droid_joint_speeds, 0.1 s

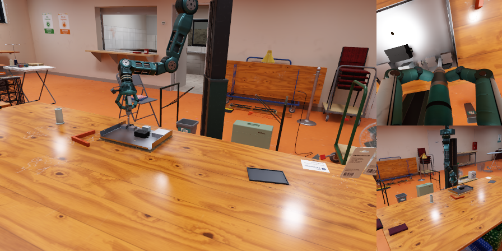R joints -21 11 84 40 -91 98, 401 200 123, -1 0 -100, 28 -96 -1, 24, tips 0 -21 135, 18 10 134, -17 10 133. Torso joints 816. Base. Camera 231 1474 494, -12 -93 -34, -99 11 5

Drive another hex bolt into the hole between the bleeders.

[0.00, 0.00, 0.00, 0.00, 0.00, 0.00, 0.94, 0.000, 0.000, 0.000, 0.000, 0.000, 0.000, 0.000, 0.000, 0.000, 0.000, 0.000, 0.000, 0.00]
